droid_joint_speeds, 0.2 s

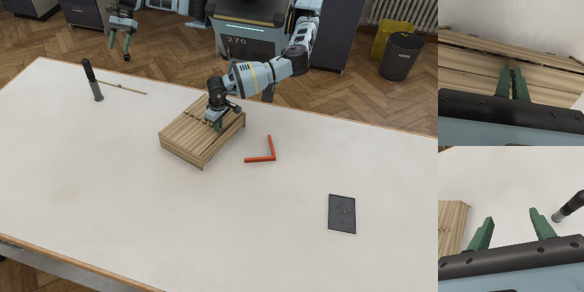R joints 144 102 -88 128 81 -73 31, 440 -481 303, 71 -2 -71, -6 -100 -4, 64. L joints 126 6 -105 69 101 -79 -48, 579 14 103, 0 1 -100, 95 -31 -1, 7. Torso joints 368. Base. Camera 1496 352 1107, -62 -23 -75, -32 95 -2

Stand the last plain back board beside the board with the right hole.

[0.00, 0.00, 0.00, 0.00, 0.00, 0.00, 0.00, 0.42, 0.06, -0.03, -0.11, 0.00, 0.10, 0.07, 0.00, 1.00, -0.001, 0.000, 0.000, 0.00]
